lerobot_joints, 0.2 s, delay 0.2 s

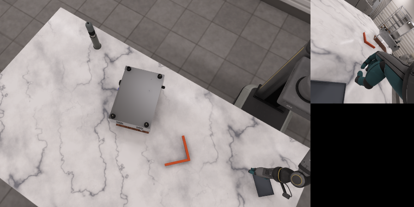R joints -5 49 4 82 -51 58 116, 569 -42 845, 0 -2 -100, 22 -98 2, 3, tips 15 28 91, 15 51 92, 6 37 62. Torso joints 538. Base. Camera 873 -411 2072, -27 -17 -95, -54 84 0
{"j1.pos": -4.8, "j2.pos": 48.8, "j3.pos": 3.8, "j4.pos": 81.7, "j5.pos": -50.8, "j6.pos": 57.8, "j7.pos": 116.0, "grip.pos": 4, "thumb_x.pos": 14.8, "thumb_y.pos": 27.9, "thumb_z.pos": 90.6, "index_x.pos": 15.0, "index_y.pos": 50.7, "index_z.pos": 91.8, "middle_x.pos": 5.5, "middle_y.pos": 36.7, "middle_z.pos": 62.3, "t1.pos": 538.2, "forward.pos": 0.0, "left.pos": 0.0, "turn_left.pos": 0.0}

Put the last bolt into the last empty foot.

{"j1.pos": -12.7, "j2.pos": 58.0, "j3.pos": 4.4, "j4.pos": 76.0, "j5.pos": -41.6, "j6.pos": 70.5, "j7.pos": 137.1, "grip.pos": 3, "thumb_x.pos": 14.9, "thumb_y.pos": 28.7, "thumb_z.pos": 90.5, "index_x.pos": 14.7, "index_y.pos": 50.6, "index_z.pos": 91.7, "middle_x.pos": 5.5, "middle_y.pos": 36.7, "middle_z.pos": 62.5, "t1.pos": 538.3, "forward.pos": 0.0, "left.pos": 0.1, "turn_left.pos": 0.0}
